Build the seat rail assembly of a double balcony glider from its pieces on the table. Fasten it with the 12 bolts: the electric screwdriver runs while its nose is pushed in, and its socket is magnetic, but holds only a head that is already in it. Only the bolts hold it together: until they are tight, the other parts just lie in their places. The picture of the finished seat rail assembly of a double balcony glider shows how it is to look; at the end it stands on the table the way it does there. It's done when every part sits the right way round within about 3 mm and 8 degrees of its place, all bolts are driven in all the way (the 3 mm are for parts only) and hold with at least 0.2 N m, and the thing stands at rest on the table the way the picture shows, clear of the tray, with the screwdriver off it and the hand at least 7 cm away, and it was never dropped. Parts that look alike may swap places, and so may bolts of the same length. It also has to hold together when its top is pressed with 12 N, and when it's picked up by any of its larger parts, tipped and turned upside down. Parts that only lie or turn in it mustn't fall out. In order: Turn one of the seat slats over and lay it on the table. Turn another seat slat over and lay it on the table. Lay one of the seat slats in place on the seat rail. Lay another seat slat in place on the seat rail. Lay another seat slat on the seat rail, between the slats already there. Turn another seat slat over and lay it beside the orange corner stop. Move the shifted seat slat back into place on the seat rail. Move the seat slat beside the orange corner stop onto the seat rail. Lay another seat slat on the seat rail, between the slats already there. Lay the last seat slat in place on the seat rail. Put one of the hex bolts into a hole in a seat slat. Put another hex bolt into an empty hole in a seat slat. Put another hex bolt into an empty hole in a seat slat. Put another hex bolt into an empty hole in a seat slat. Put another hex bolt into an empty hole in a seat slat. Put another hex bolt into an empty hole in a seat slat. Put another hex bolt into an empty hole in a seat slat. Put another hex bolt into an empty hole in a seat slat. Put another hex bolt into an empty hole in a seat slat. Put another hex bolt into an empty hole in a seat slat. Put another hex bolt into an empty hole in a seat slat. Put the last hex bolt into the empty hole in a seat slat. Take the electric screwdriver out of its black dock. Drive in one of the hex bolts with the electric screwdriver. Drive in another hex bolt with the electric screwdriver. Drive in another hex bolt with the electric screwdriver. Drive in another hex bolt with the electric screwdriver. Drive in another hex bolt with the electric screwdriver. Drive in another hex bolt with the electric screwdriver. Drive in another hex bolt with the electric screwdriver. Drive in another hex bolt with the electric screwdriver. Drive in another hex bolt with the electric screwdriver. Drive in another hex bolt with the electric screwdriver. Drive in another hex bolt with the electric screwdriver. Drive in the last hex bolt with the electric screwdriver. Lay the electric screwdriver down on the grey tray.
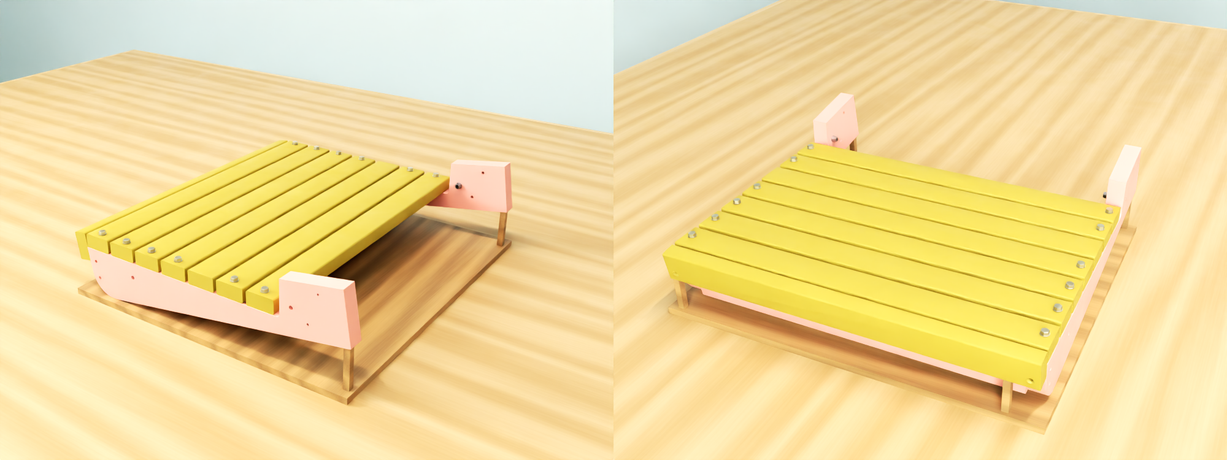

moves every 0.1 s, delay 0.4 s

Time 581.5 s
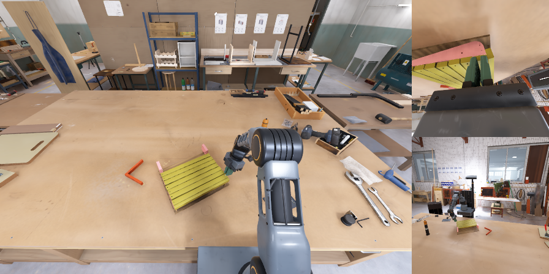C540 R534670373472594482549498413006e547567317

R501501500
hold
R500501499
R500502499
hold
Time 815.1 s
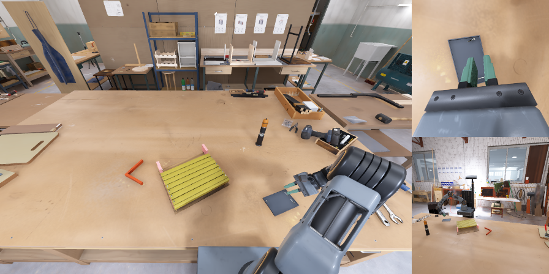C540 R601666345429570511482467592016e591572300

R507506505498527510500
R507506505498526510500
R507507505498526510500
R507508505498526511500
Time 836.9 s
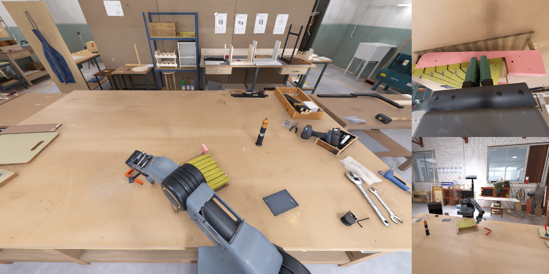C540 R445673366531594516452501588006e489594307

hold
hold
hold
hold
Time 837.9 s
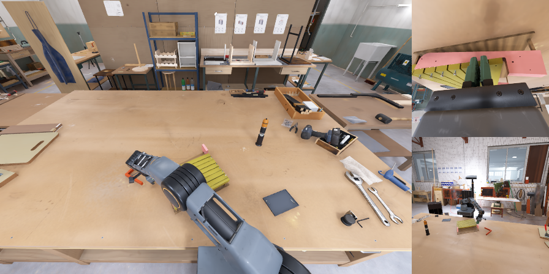C540 R445673366531594516452501588006e489594307

hold
hold
hold
hold
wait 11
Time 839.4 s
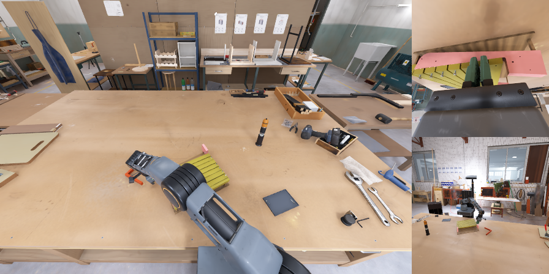C540 R445673366531594516452501588006e489594307

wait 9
R500500500500500500514
R500500500500500500505
hold
hold
hold
hold
hold
R500497500
R501493500500500500506
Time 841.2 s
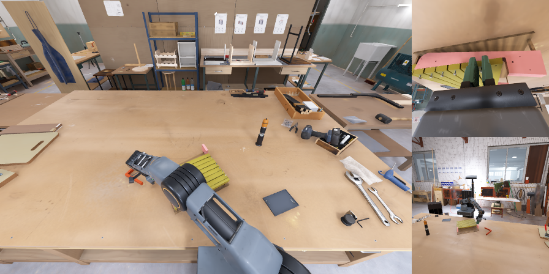C540 R445673366531594516452501588014e489594307

R506485498499500501500
R513477497497501501500
R524473495492504502500
R535475493487507503500
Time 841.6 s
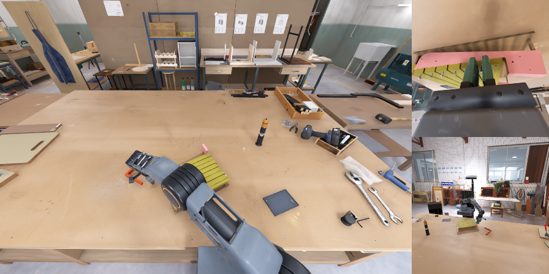C540 R445672366531594516452501588011e489593307

R542479491484509506500
R545484489482511508500
R547489488482512510500
R549493488483513512500
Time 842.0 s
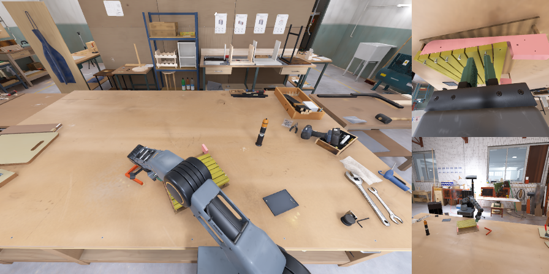C540 R453663364529596507455507589017e497581307

R550495489485514515500
R549496490487514516500
R548498492489514516500
R547500493491515516500
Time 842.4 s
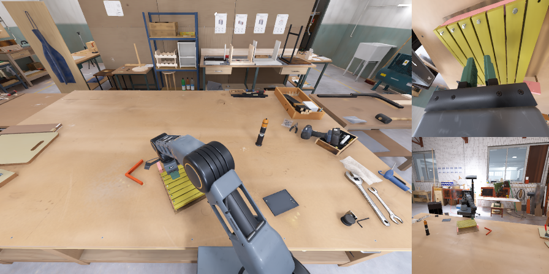C540 R472657359514597479467525591017e512569308

R548502494494515517500
R548502494496516517500
R548504494498517516500
R548506493500517516500
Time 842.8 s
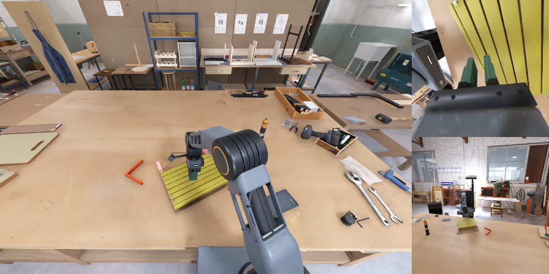C540 R493655354485591462480535592017e528561309

R548507494503518516500
R549507495504520515500
R550507495505520513500
R550507496507520512500
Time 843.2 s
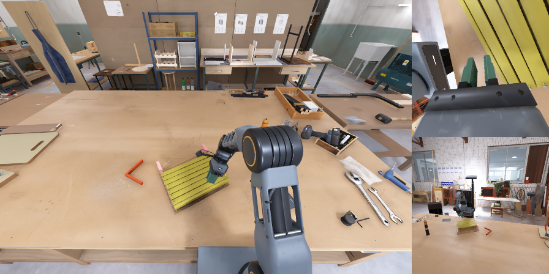C540 R511656352457583464492536593017e540558308

R550509496508521511500
R551510495508522509500
R551511495509522507500
R550511496510523506500
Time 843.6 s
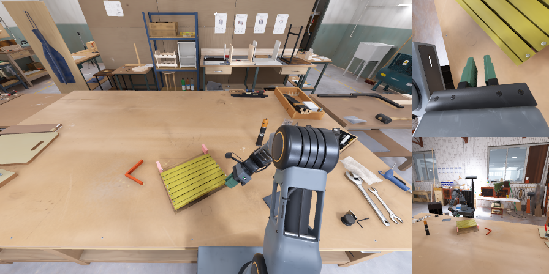C540 R535660349429570489514530594017e560558305

R550511497510523504500
R550511497509524503500
R551512497509524502500
R551513498508524500500
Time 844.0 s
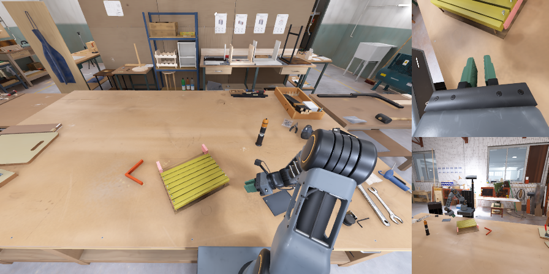C540 R555663347422560519538522590017e572560302

R551512498507524498500
R552512498507524497500
R552513497506523497500
R552513497504521497500
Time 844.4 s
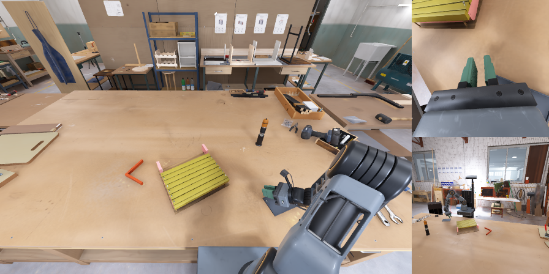C540 R579669346435549557570512570017e590567296

R543514497503515497500
R532516498502508498500
R519514499
R507510500500501500500
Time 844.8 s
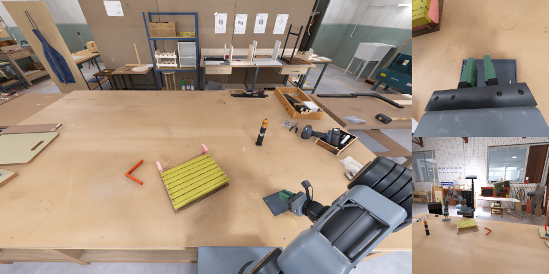C540 R602675344461545581591503542017e600573290

R501505500
hold
hold
hold
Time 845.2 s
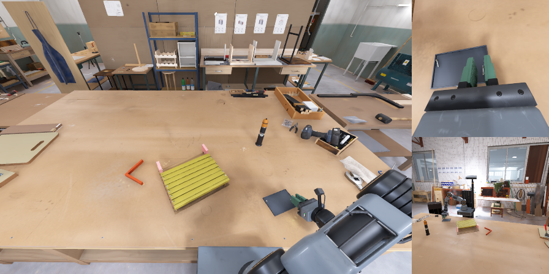C540 R614681343471543585595500532017e605579288

hold
hold
hold
hold
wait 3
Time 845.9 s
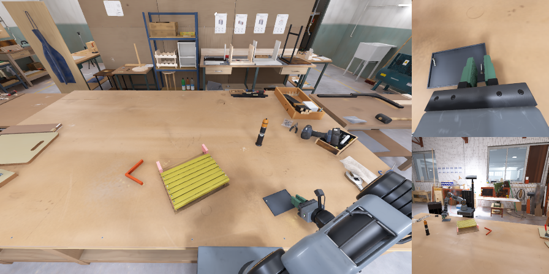C540 R614681343471543585595500532017e605579289

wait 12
R500500500500500500494
hold
R500500499499501500500
R499501499
R499502499500501500500
R499503499500502500500
R499502499500504500500
R498501499500507500500
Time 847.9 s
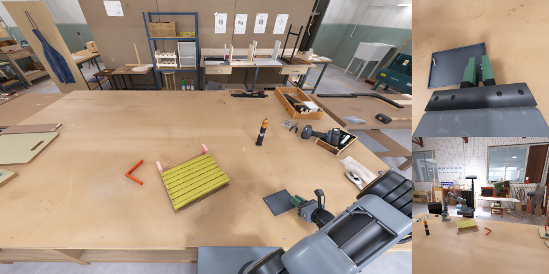C540 R614681343472544585595501531011e605579289

R498500499500508500500
R498500499500509500500
R498500499500509500500
R499499500500506500500
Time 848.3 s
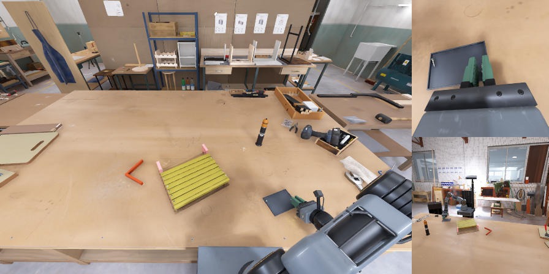C540 R614682342476544587596501527011e605579289

R501497502500503500506
R503497502
R503498501
R503500501
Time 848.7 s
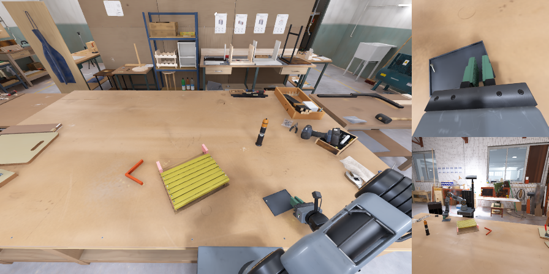C540 R613682342488544589599501513011e604577289

hold
R500500500
hold
hold
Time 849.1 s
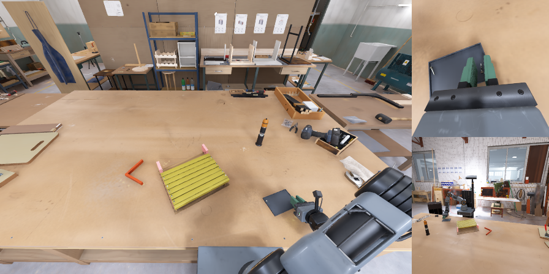C540 R614681343489544589599501512017e603577289

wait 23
R500500500500501500494
R499500500500505500500
R499501500500508500500
R499502501500507500504
R499503500500505500500
R500503500
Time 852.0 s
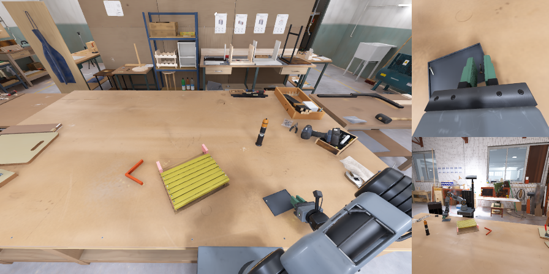C540 R614681343490544589599501511017e603577290

R500504500
R501504500
hold
R500501500
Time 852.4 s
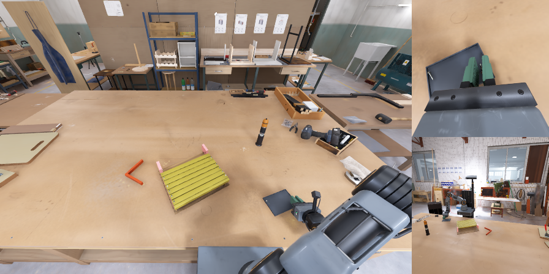C540 R614682343498544590600501502011e603577291

hold
hold
hold
hold
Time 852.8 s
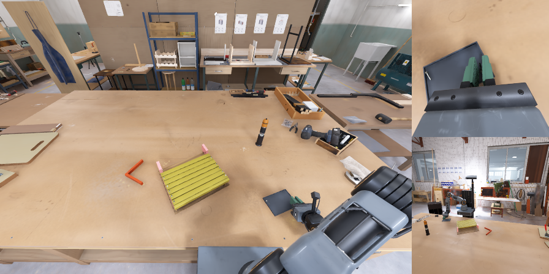C540 R614684343498544590600500502011e603578291

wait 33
R500501500500500500489
hold
hold
hold
hold
hold
hold
hold
hold
hold
hold
R499499500
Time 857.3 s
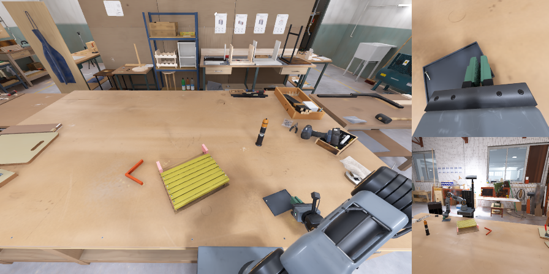C540 R614684343499543590600500502006e603578291

R499495500
R498489501500499499500
R496484503500498498500
R490484507502493495500
R483486512504487491500
R479489515505481487500
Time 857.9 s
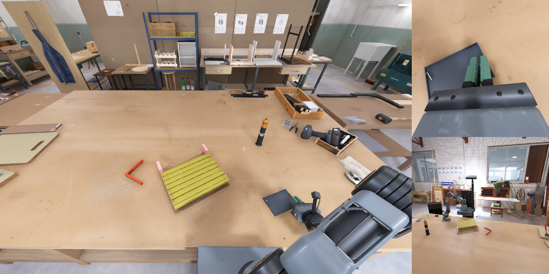C540 R614682343498544590600500502006e603577291

R477491515506478484500
R476492514507476483500
R475492514508475483500
R474492514509475483500
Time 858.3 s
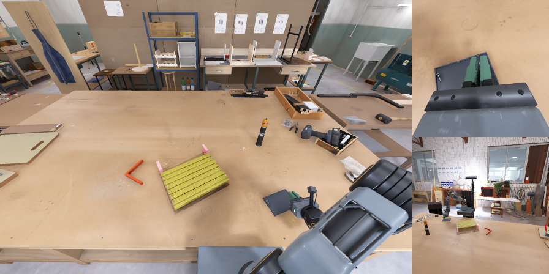C540 R608676347490541591598490515006e599572291

R474493515509476483500
R474493516510476484500
R474493516510476484500
R474494515511476484500
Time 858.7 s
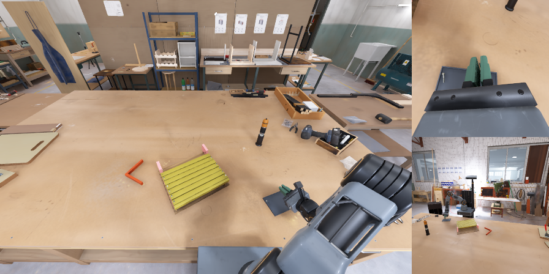C540 R596672354465537586577459549006e595572296

R474494514511476484500
R474494514511475484500
R475494514512475485500
R475495514513476486500
